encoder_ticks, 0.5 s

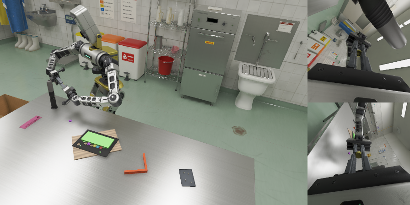R joints 46 57 -70 119 -37 31 16, 343 -19 172, 0 99 -14, 20 14 97, 17. L joints 34 51 -65 111 -15 38 5, 344 10 167, 0 -99 14, 48 12 87, 13. Torso joints 362. Base. Camera 902 1476 986, -62 -57 -53, -71 70 9
2567,2697,1249,3405,1631,2398,2224,17,2434,2623,1304,3310,1883,2478,2105,13,362,0,0,2048

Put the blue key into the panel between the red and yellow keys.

2566,2698,1251,3405,1633,2400,2223,9,2437,2618,1301,3311,1880,2472,2107,13,362,0,0,2048
